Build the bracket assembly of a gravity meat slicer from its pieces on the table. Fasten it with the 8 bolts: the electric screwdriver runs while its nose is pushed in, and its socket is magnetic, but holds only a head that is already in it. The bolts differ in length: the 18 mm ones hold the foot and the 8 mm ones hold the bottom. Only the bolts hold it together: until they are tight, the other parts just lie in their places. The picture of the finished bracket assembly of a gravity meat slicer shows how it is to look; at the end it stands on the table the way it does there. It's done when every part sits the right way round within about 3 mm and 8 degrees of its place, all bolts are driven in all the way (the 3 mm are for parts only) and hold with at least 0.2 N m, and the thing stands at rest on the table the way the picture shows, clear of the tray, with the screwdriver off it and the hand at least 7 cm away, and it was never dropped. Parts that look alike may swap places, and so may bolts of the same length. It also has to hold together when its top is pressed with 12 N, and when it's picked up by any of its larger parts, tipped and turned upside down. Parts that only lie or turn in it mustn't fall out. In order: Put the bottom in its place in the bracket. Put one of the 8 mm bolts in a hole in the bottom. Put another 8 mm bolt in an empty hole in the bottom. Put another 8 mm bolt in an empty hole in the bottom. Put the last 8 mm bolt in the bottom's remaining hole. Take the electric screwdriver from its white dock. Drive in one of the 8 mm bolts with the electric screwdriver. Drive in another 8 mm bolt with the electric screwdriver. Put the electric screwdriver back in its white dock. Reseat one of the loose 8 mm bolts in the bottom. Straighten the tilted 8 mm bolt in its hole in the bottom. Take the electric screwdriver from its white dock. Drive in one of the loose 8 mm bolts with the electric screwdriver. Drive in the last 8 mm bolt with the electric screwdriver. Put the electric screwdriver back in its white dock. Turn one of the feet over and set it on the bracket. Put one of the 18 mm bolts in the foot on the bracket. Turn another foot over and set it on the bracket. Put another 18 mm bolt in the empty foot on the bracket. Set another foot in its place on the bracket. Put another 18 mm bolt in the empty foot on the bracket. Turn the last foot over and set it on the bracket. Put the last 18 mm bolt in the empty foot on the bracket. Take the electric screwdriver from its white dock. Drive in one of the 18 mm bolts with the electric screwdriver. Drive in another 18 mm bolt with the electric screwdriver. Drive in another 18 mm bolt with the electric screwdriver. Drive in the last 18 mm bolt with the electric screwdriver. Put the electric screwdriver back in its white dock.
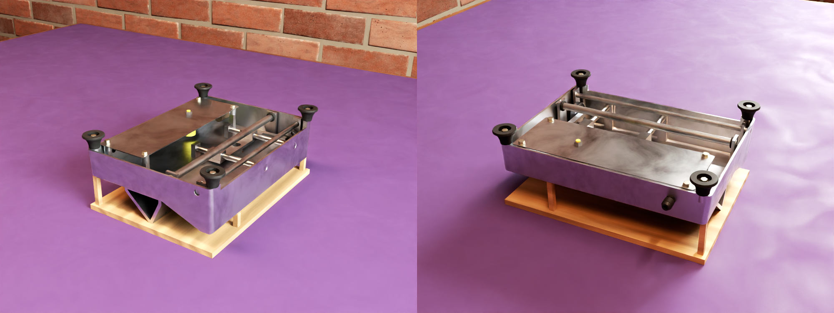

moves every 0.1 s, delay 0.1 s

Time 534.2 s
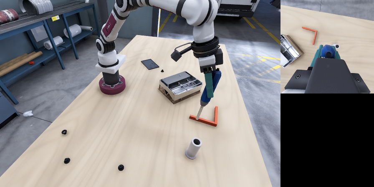C541 R562582345536593493482500402029

R509503541501480500500
R509503543501479500500
R509502543500479500500
R509502542500479500500
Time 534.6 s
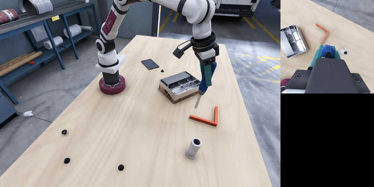C541 R566583361537593502507500400029

R508503542501480500500
R507502543501480500500
R507502544501479500500
R508502543501479500500
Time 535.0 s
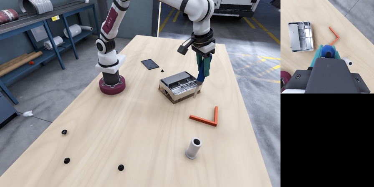C541 R569585378535593513536500407029

R508503542500480500500
R508504541500480500500
R509504541501480500500
R510502542501479500500
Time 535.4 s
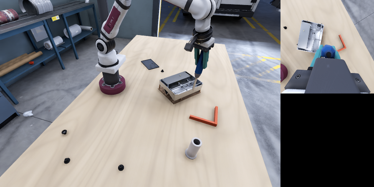C541 R572587396529593522561499421029

R509501542501480500500
R508501543501480500500
R508501542500480500500
R507501541500480500500
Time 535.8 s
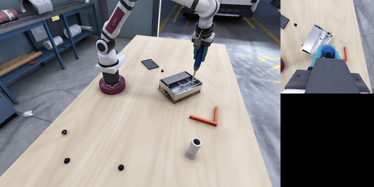C541 R576588414521593530582500442029

R507502541501480500500
R508502542501480499500
R507502538501482499500
R505502531501485500500
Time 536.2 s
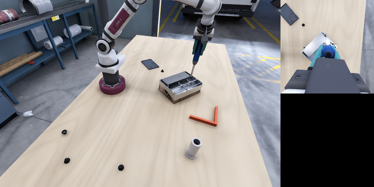C541 R579589431512593534595500468029

R504502523501489500500
R503501516500492500500
R503500510500494499500
R502499506500496499500
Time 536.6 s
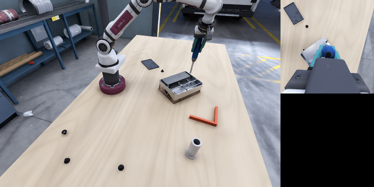C541 R580590441506593536599500484029

R501499504501498500500
R501500504501498500500
R500501503
R500501501
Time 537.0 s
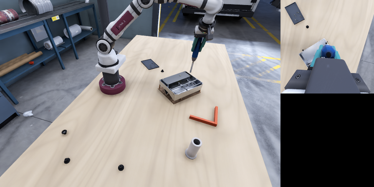C541 R581590442505593537599500487029

R500501500
hold
R500500500
R500500499
hold
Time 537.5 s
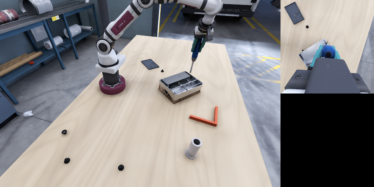C541 R581591442505593537599500487029

hold
R501499500
hold
hold
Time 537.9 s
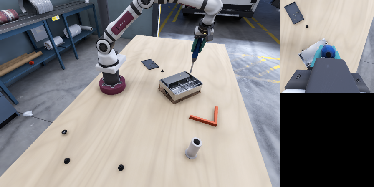C541 R581591442505593537599500487029

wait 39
R499500500
R499503499
R499504498
R500504498
R499504498
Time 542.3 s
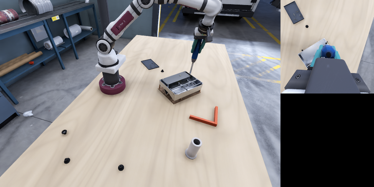C541 R581592442505593537599500487029

R499503498
R500502499
R500501499
hold
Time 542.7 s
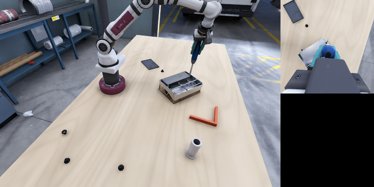C541 R580594441505593537599500487029

hold
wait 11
R499499500
hold
hold
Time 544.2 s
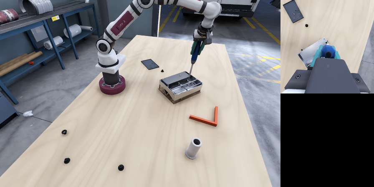C541 R580594441505593537599500487029

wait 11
R500500500
R500501500
R500502500
hold
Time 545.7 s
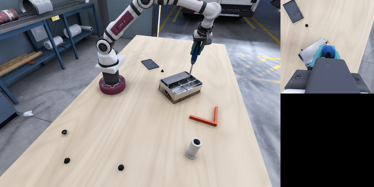C541 R580595441505593537599500487029

R500501500
R500501500
hold
hold
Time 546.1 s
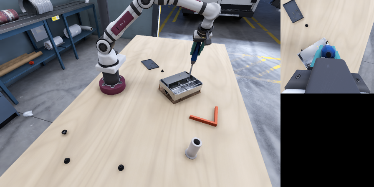C541 R580595441505593537599500487029

hold
hold
hold
R500500500
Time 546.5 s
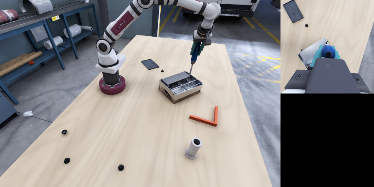C541 R580595441505593537599500487029

hold
hold
hold
hold
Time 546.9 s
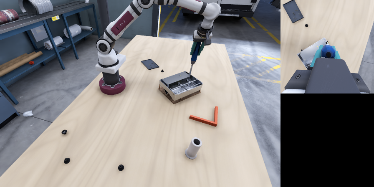C541 R580595441505593537599500487029

hold
hold
hold
hold
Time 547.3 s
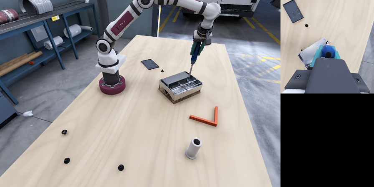C541 R580595441505593537599500487029

hold
hold
hold
hold
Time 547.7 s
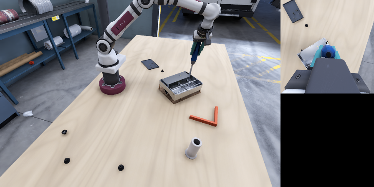C541 R580595441505593537599500487029

hold
hold
R500499499500504500500
R500500499500510500500
R500500500500515501500
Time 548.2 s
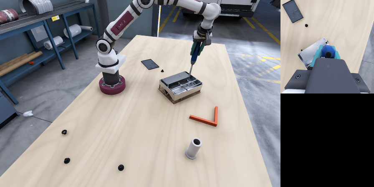C541 R580596441506593537599500485029

R501500500499517501500
R501500500499518501500
R500501499500518500500
R500501499500517500500
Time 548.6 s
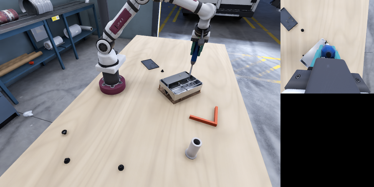C541 R581596441514593534593500462029

R500500499500517501500
R500500499499517501500
R500500500499517501500
R500500499500517501500
